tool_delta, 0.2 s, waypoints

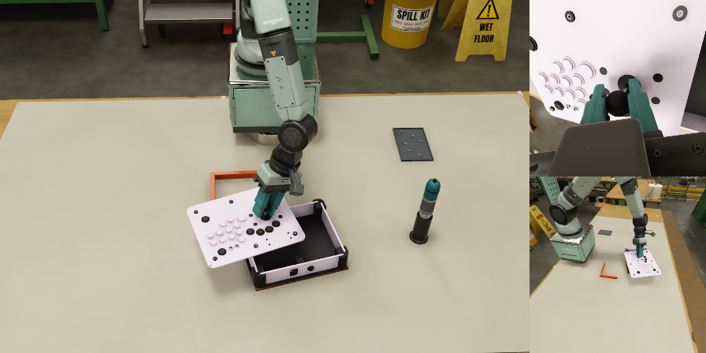R -4 1023 934, -33 93 -18, 82 38 44, 26. Camera 1168, 0 70 72, 100 0 0

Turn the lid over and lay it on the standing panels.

R478534486502502506475
